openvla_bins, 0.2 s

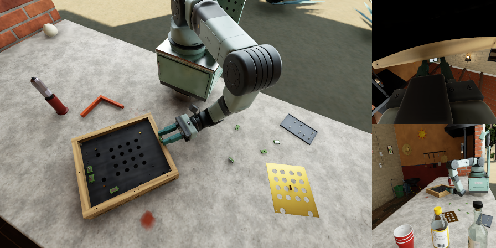R -86 51 637, -88 38 -28, 47 76 -45, 31. Camera 644, 6 -54 -84

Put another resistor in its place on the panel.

128 128 128 128 128 128 69
